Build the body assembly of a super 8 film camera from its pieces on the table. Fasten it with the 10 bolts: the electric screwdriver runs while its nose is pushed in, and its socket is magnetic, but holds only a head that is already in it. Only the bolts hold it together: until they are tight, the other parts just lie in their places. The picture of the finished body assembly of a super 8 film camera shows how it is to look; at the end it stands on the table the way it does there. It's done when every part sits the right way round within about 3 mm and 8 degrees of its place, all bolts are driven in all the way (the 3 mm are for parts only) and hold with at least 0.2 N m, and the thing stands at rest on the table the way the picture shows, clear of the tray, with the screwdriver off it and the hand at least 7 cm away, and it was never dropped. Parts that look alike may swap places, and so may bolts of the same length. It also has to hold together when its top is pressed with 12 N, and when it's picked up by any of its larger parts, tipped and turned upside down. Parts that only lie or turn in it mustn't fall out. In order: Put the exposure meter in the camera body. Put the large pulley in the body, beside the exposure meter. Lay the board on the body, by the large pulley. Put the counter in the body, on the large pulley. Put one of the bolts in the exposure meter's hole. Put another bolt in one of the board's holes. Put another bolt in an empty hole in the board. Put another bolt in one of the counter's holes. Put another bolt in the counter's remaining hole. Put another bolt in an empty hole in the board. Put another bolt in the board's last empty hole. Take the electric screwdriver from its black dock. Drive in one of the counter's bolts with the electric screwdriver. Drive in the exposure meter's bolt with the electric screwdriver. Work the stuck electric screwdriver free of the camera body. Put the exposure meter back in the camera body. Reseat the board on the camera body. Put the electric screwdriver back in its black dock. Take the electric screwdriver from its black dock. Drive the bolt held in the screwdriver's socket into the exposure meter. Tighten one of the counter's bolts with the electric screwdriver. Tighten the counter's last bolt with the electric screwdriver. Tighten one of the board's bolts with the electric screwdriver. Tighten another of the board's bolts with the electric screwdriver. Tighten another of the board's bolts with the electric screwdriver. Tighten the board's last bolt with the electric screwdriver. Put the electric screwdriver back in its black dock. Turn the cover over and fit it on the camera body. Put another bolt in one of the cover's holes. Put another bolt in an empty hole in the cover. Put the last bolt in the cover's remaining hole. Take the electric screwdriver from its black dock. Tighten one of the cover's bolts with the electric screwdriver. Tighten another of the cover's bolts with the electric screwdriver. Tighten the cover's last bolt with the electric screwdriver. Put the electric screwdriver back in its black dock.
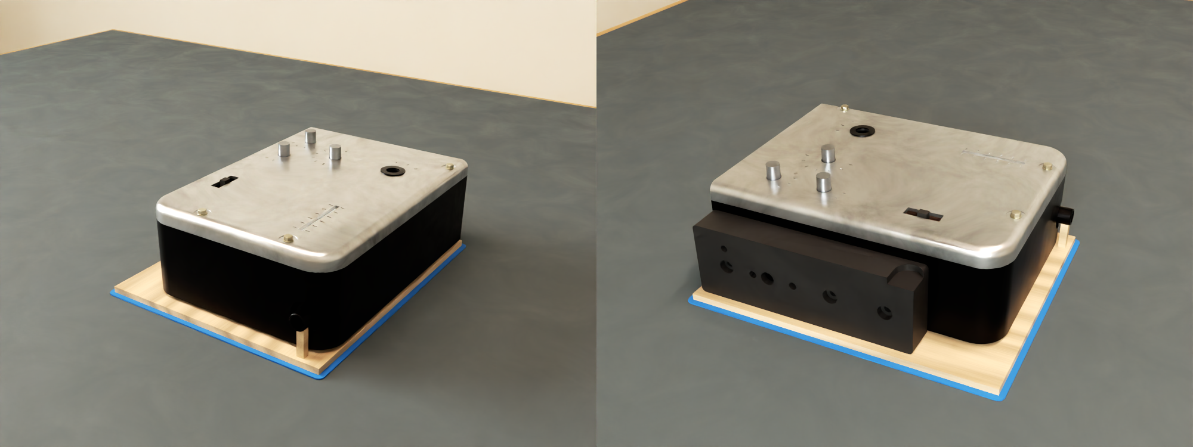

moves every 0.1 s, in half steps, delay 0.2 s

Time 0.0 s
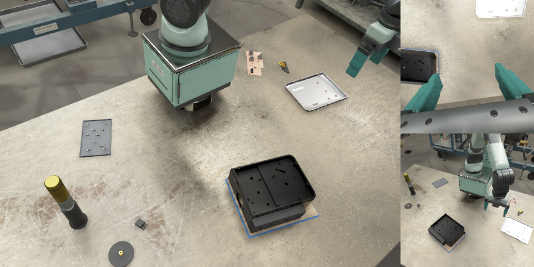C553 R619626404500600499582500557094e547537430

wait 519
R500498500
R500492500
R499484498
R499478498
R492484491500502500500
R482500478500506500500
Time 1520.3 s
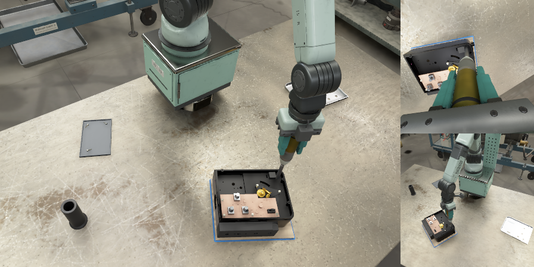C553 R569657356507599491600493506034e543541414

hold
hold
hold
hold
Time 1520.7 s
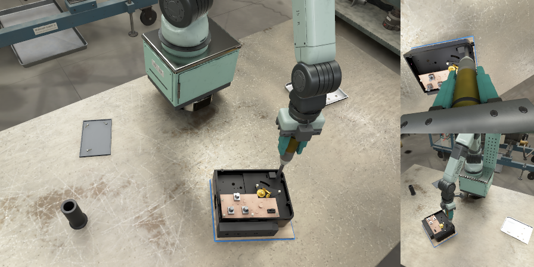C553 R569657356507599492600493506034e543541414

hold
hold
hold
hold
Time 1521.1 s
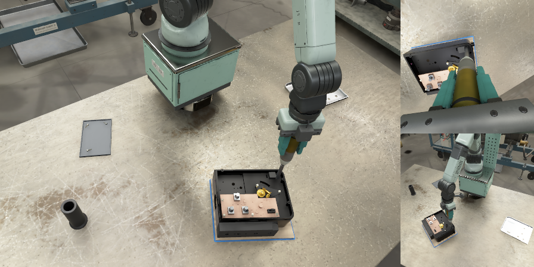C553 R569657356507599492600493507034e543541413

hold
hold
hold
hold
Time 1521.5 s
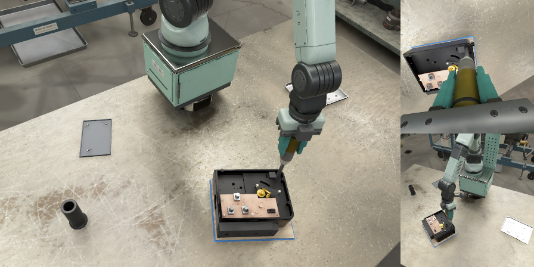C553 R569657356507599491600494508034e543541414

hold
hold
hold
hold
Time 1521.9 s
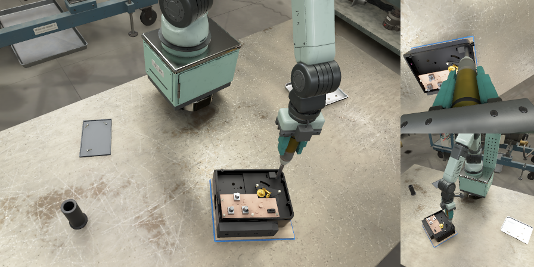C553 R569657356507599491600493506034e543541414

hold
hold
hold
hold
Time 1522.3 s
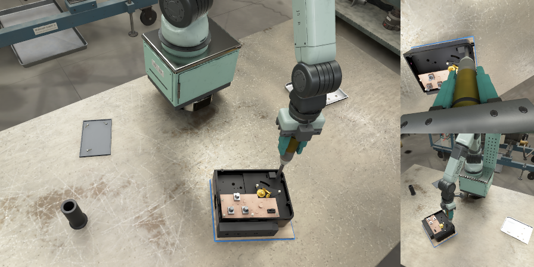C553 R569657356507599492600494507034e543541414

hold
hold
hold
hold
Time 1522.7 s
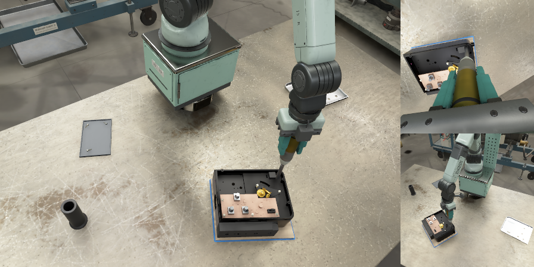C553 R569657356507599492600493507034e543541414

hold
hold
hold
hold
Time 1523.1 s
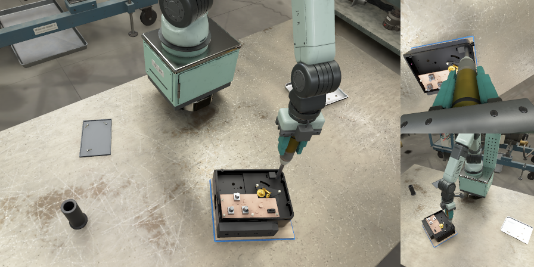C553 R569657356507599491600493506034e543541414

hold
hold
hold
hold
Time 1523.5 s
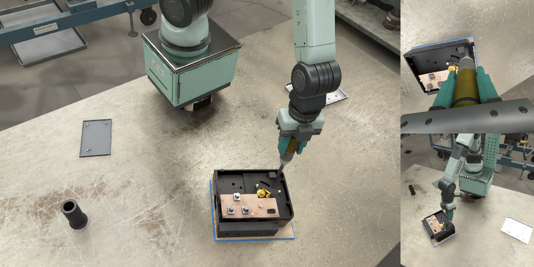C553 R569657356507599491600493506034e543541414

hold
hold
hold
hold
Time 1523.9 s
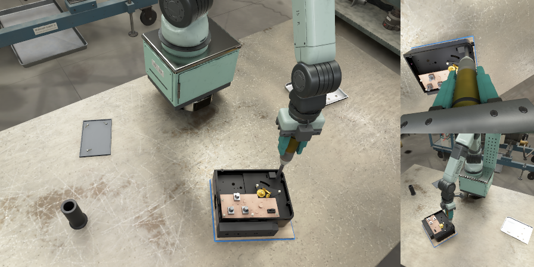C553 R569657356507599491600493506034e543541414

R498504501504500500500
R501502502503500501500
R501500502504500502500
R501500502502500503500
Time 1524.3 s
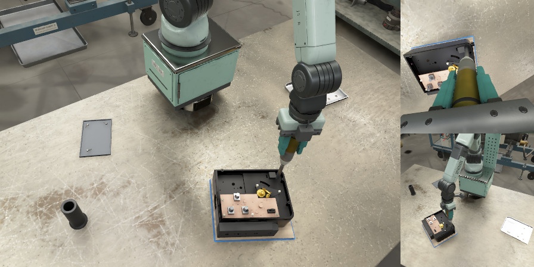C553 R569657356507599492600494506034e543541414

R501504502504500502514
R500504500504500502506
hold
R501500502
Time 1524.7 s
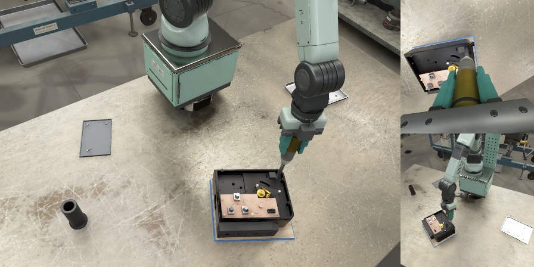C553 R570657356505599491600495506034e544541414

hold
hold
hold
hold
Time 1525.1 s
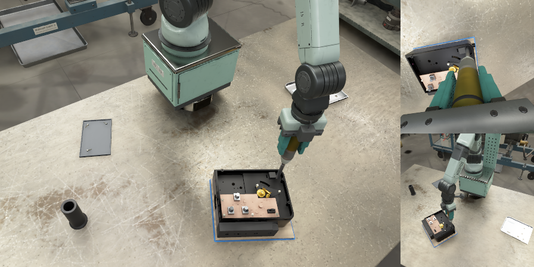C553 R570658356504600493600496506040e545542414

R500496500
R500492500
R500486500
R498482501
